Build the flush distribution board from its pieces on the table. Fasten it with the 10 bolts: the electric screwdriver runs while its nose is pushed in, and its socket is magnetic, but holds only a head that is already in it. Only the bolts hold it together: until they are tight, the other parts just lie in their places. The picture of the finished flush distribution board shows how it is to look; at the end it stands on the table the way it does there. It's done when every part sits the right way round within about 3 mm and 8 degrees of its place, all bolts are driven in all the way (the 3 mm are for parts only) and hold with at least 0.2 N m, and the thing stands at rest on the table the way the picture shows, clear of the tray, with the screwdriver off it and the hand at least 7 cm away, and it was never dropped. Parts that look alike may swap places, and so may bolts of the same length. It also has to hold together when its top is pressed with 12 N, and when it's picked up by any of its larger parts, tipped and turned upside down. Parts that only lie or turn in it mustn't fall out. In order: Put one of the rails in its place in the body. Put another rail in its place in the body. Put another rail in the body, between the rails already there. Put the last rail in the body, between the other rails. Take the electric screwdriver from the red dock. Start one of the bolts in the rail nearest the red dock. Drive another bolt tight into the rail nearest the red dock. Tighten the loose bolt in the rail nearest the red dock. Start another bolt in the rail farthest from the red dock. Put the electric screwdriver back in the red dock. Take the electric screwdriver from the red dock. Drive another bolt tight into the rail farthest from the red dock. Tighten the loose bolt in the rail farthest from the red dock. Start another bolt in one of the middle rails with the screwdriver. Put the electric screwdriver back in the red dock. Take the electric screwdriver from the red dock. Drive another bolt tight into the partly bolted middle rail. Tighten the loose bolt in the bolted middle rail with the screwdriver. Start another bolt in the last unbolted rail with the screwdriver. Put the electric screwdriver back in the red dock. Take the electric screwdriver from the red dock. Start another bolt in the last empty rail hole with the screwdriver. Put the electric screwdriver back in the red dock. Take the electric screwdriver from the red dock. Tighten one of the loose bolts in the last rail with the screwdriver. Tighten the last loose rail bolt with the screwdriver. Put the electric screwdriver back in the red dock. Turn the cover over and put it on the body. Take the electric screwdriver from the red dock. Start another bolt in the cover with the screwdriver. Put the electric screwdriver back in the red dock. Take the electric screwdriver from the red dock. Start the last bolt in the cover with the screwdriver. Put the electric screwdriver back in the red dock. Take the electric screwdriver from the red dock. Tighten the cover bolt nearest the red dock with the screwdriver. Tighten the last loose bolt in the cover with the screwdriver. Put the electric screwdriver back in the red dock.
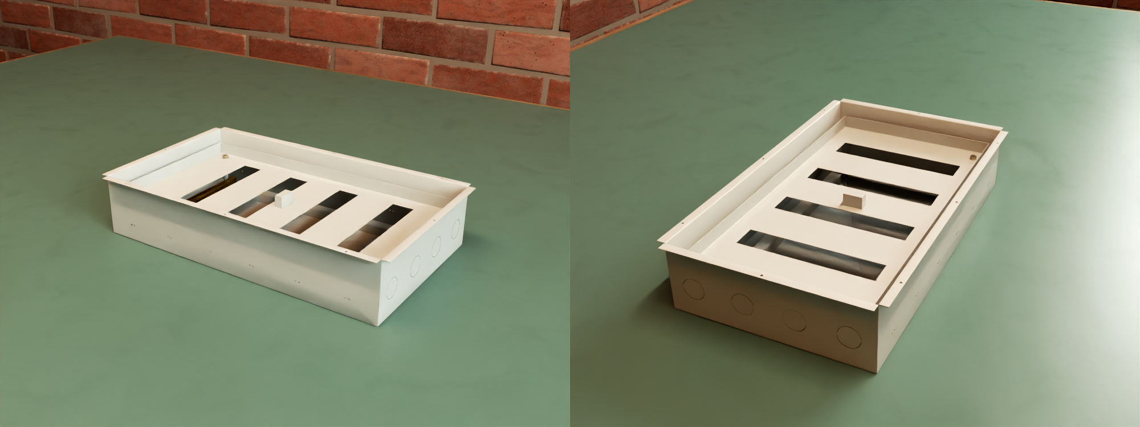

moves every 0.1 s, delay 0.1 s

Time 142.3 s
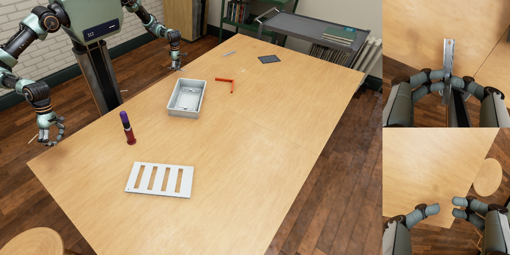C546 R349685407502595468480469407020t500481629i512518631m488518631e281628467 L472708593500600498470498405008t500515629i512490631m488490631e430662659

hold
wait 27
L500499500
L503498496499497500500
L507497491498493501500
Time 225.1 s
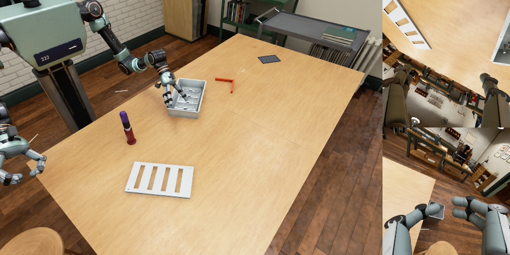C546 R385633331560535428446452431020t500481629i512518631m488518631e296657410 L482672462543568440549539578126t500575645i512426646m488426646e405670546

L493508497498499508500t500488500i500512500m500512500
L488514494496499514500t500490500i500511500m500511500
L482518491494498520500t500493500i500511500m500511500
L477521490494498525500t500494500i500512500m500511500
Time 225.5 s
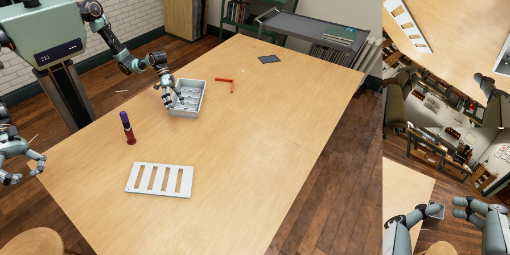C546 R385633331560535428446452431020t500481629i512518631m488518631e296657410 L479676460534570438543547577105t500562646i512440647m488439647e405670545

L474522490494498528500t500495500i500511500m500511500
L473520490494497529500t500494500i500512500m500511500
L472518491495497529500t500493500i500510500m500511500
L472514492496497529500t500492500i500505500m500505500
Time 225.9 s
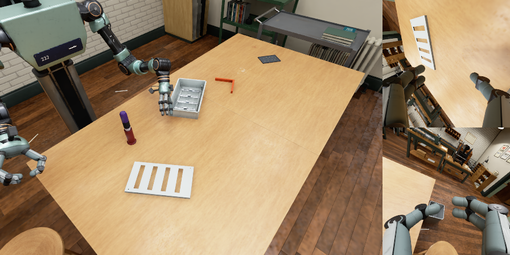C546 R385633331560535428446452431020t500481629i512518631m488518631e296657410 L468686455507573432516566573085t500555646i512453647m488452647e405670544

L473511492496497529500t500491500i500503500m500504500
L473509493497497529500t500491500m500502500
L475507494498497528500t500501500i500504500m500504500
L475504495498497529500t500498500i500507500m500507500
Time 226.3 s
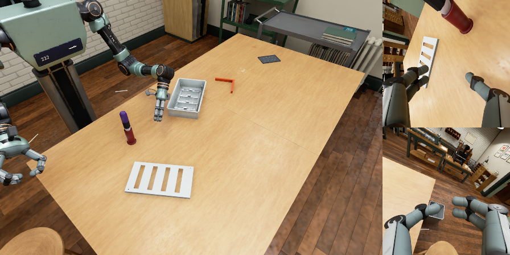C546 R385633331560535428446452431020t500481629i512518631m488518631e296657410 L455692451479566428481569569069t500545646i512459647m488459647e405670543

L475502496498497530500t500494499i500508499m500508499
L476499498499498530500
L478497499500498529500t500498500i500496500m500496500
L480495499500498528500
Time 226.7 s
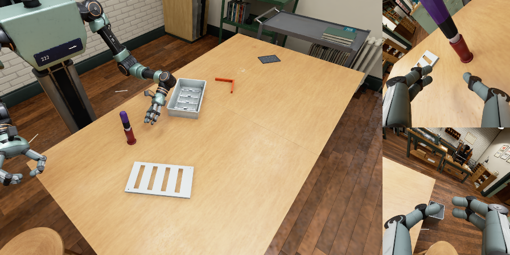C546 R385633331560535428446452431020t500481629i512518631m488518631e296657410 L443693449456550426449555567056t500540645i512466646m488466646e405669542

L481494500500499530500
L483492501500500530500
L486491501500500528500
L488492502500500525500
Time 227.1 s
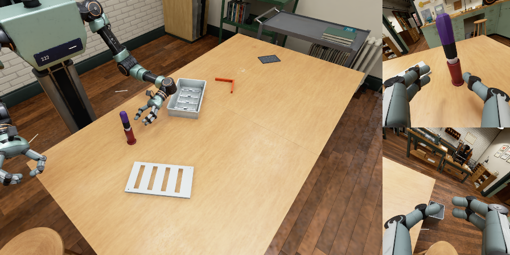C546 R385633331560535428446452431020t500481629i512518631m488518631e296657410 L435690449440527425430527566063t500541646i512461647m488461647e405669541

L491492502501500520500
L494494502501500515500
L496496502500500509500
hold
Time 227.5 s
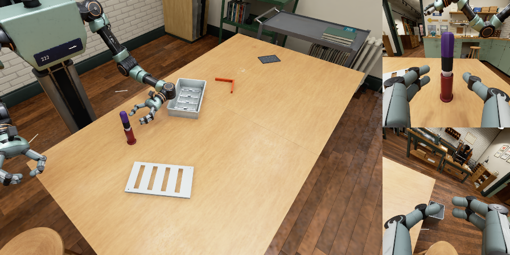C546 R385633331560535428446452431020t500481629i512518631m488518631e296657410 L431686449434507425425503566063t500541646i512461647m488460647e405669540

hold
hold
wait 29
L500499500500502500500
L501499498500505500500
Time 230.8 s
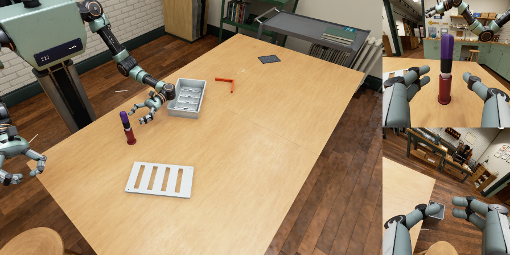C546 R385633331560535428446452431020t500481629i512518631m488518631e296657410 L430686449434505425425500566063t500541646i512461647m488460647e405669540

L502500495500509500500
L501500492499512500500
L496499488499512500500
L490499485500510499500
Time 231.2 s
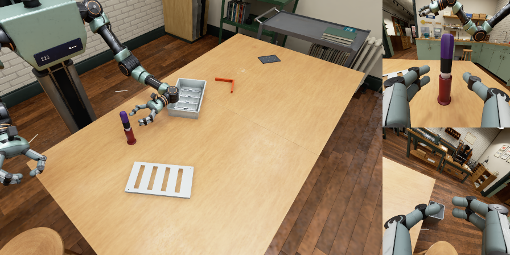C546 R385633331560535428446452431020t500481629i512518631m488518631e296657410 L431686447425504433433501575063t500541646i512461647m488460647e411663532

L484500486501506499500
L481500487
L483500489500501500500
L488500493
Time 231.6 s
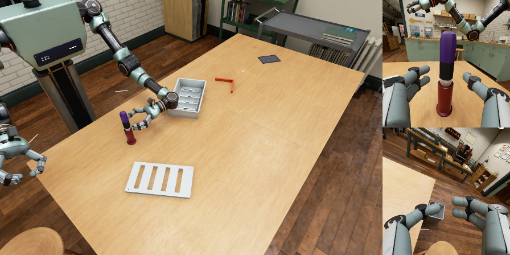C546 R385633331560535428446452431020t500481629i512518631m488518631e296657410 L425687441419505442442501581063t500541646i512461647m488460647e412659523

L492499495
L496499498
L498499500
hold
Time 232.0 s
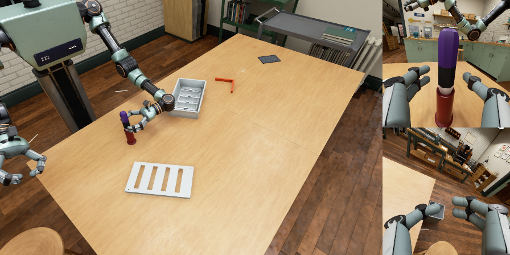C546 R385633331560535428446452431020t500481629i512518631m488518631e296657410 L421687438419505442442501581063t500541646i512461647m488460647e410660521

hold
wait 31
L500499502
Lt500498500i500502500m500502500
Lt500495500i500505500m500505500
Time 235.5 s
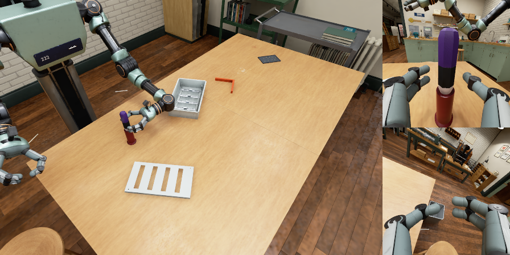C546 R385633331560535428446452431020t500481629i512518631m488518631e296657410 L421687438419505442442501581063t500541646i512461647m488460647e410660522

L500499501
Lt500495500i500505500m500505500
Lt500495500i500505500m500505500
Lt500495500i500505500m500505500
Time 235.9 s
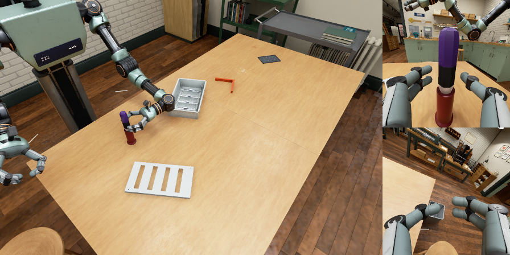C546 R385633331560535428446452431020t500481629i512518631m488518631e296657410 L421687438419505442442501581053t500536646i512466647m488465647e410660521

Lt500495500i500505500m500505500
Lt500495500i500505500m500505500
Lt500495500i500505500m500505500
Lt500495500i500505500m500505500
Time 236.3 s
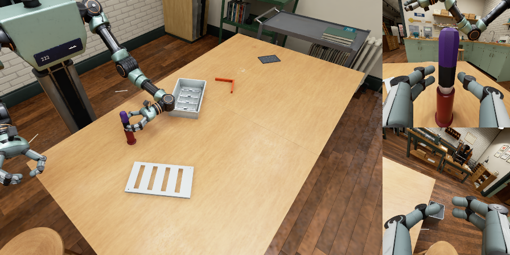C546 R385633331560535428446452431020t500481629i512518631m488518631e296657410 L421687438419505442442501581041t500530646i512471647m488471647e410660521

Lt500494500i500505500m500505500
Lt500494500i500505500m500505500
Lt500495500i500505500m500505500
Lt500499500i500505500m500505500
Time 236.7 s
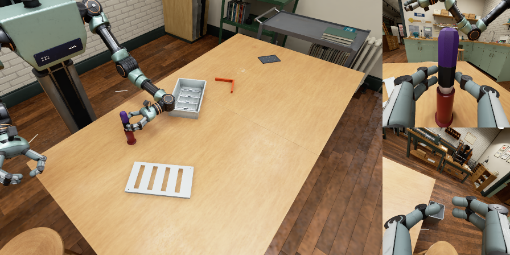C546 R385633331560535428446452431020t500481629i512518631m488518631e296657410 L421687438419505442442501581030t500524646i512477647m488477647e410660521

Li500505500m500505500
Lt500493498i500504499m500504499
Lt500483494i500510496m500510496
Lt500475490i500516494m500516494
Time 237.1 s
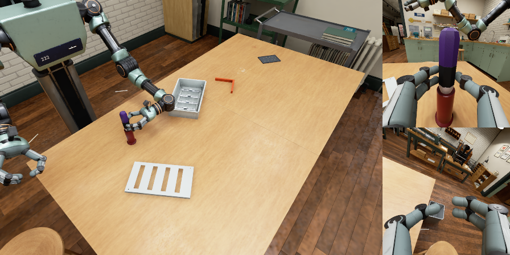C546 R385633331560535428446452431020t500481629i512518631m488518631e296657410 L421687438419505442442501581027t500523646i512479647m488479647e410659521

Lt500475489i500517493m500517493
Li500518493m500518493
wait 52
Lt500477490
hold
hold
hold
hold
hold
L499496502
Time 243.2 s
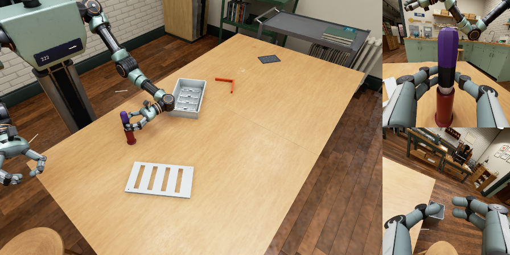C546 R385633331560535428446452431020t500481629i512518631m488518631e296657410 L421687438419505442442501581024t500521645i512480646m488480646e410660521

L499493501
L500488501
L499483501
L499477502
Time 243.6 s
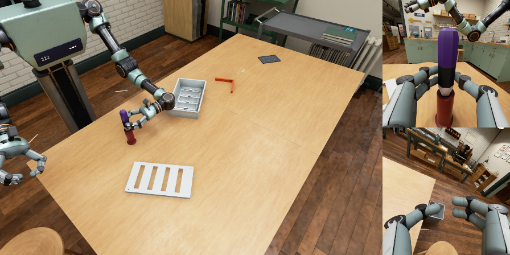C546 R385633331560535428446452431020t500481629i512518631m488518631e296657410 L422684438419505442442501581024t500521645i512480646m488480646e409660522

L499470502
L500466502
L500464501499500500500
L500462499
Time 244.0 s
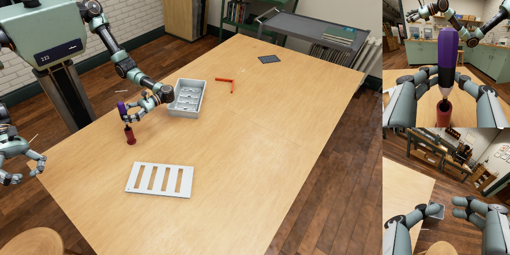C546 R385633331560535428446452431020t500481629i512518631m488518631e296657410 L422671438419505442442501581024t500521645i512480646m488480646e408662524

L501463496497500499500
L505466490494500497500
L508474486493500496500
L509481484492500496500
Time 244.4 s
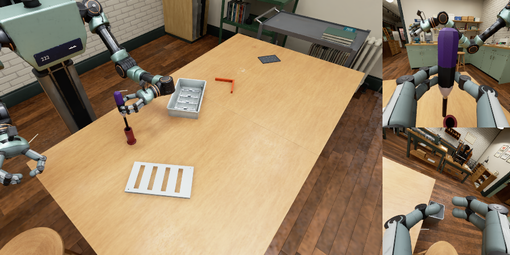C546 R385633331560535428446452431020t500481629i512518631m488518631e296657410 L423657435419504441442507581024t500521645i512480646m488480646e409661522

L507488486492500497500
L504493491494500498500
L501496496497500499500
L500498500
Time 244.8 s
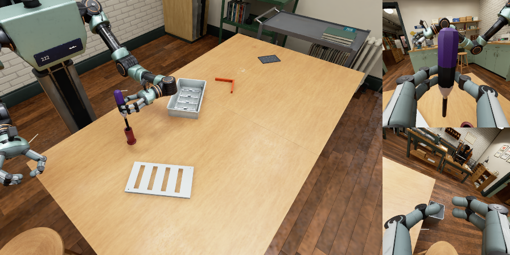C546 R385633331560535428446452431020t500481629i512518631m488518631e296657410 L426653429419502441443517580024t500521645i512480646m488480646e413655517

hold
hold
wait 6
B500503500
B500508500
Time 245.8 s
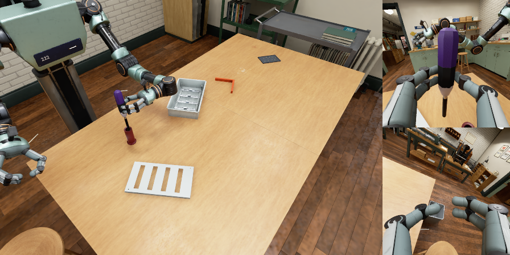C546 R385633331560535428446452431020t500481629i512518631m488518631e296657410 L426653429419502441443518580024t500521645i512480646m488480646e413654516

B501514500
B501519500
B501524500
B501529500
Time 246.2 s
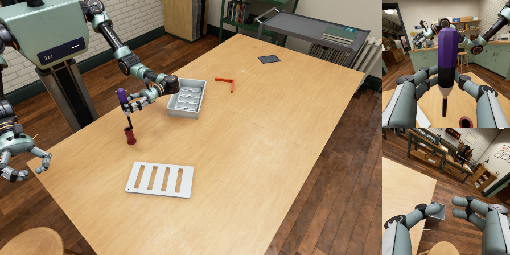C546 R389633335560535428446452431020t500481629i512518631m488518631e300657414 L430653433419502441443518580024t500521645i512480646m488480646e417654520

B502533500
B502537500
B502542500
B502547500
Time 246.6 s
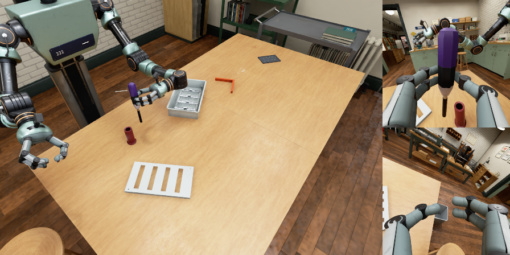C546 R399633345560535428446452431020t500481629i512518631m488518631e310657424 L440653443419502441443518580024t500521645i512480646m488480646e426654531

B502550500
B502555500
B502557500
B503561500
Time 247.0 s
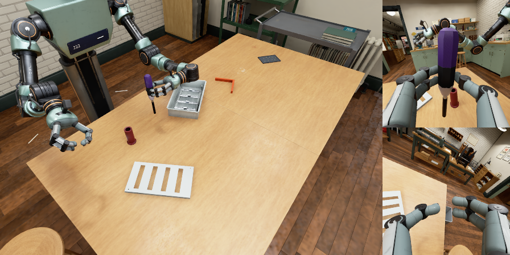C546 R414633361560535428446452431020t500481629i512518631m488518631e325657440 L455653459419502441443518580024t500521645i512480646m488480646e441654547

B503564499
B503566499
B503567500
B503570500
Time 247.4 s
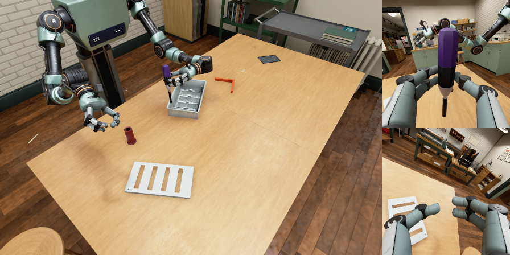C546 R433633382560535428446452431020t500481629i512518631m488518631e344657461 L474653479419502442443518580024t500521645i512480646m488480646e460654567

B503570500
B503573500
B503574500
B503574500
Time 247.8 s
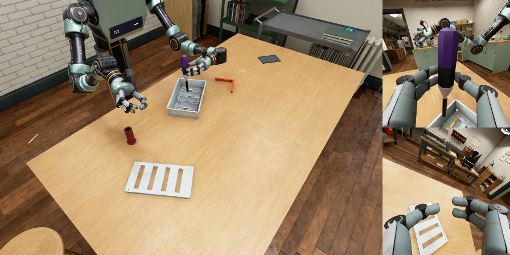C546 R454633404560535428446452431020t500481629i512518631m488518631e365657484 L495653502419502441443518580024t500521645i512480646m488480646e482654590

B503572500
Li500518493 B503574500
B503573500
B503572500
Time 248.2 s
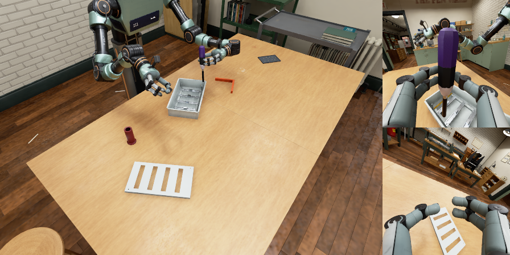C546 R476633428560535428446452431020t500481629i512518631m488518631e387657507 L517653526419502442443518580024t500521645i512480646m488480646e504654614

B503569500
B503568500
B503565500
B503564499
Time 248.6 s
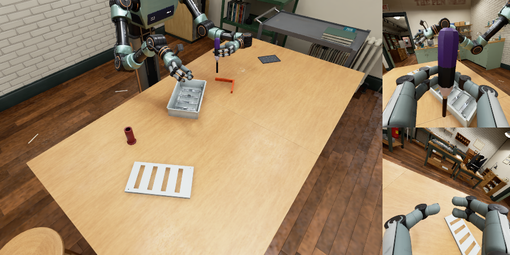C546 R498633451560535428446452431020t500481629i512518631m488518631e409657530 L539653549419502442443518580024t500521645i512480646m488480646e526654636

B503559499
B502556500
L497498499500500499500 B502555500
B502552500
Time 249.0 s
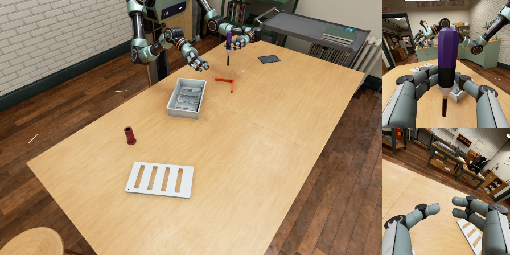C546 R516633470560535428446452431020t500481629i512518631m488518631e427657550 L557653568419502442443518580024t500521645i512480646m488480646e544654656

B502546500
B502542500
B502538500
B501533500
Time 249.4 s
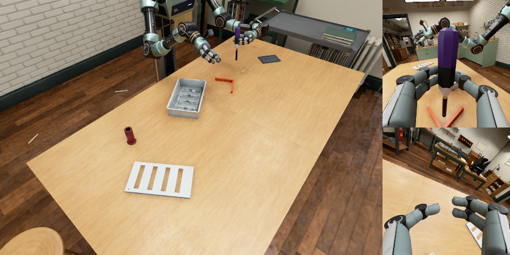C546 R531633486560535428446452431020t500481629i512518631m488518631e442657565 L572653584419502442443518580024t500521645i512480646m488480646e558654671

B501529500
B501524500
Lt500477491 B501519500
B501513500
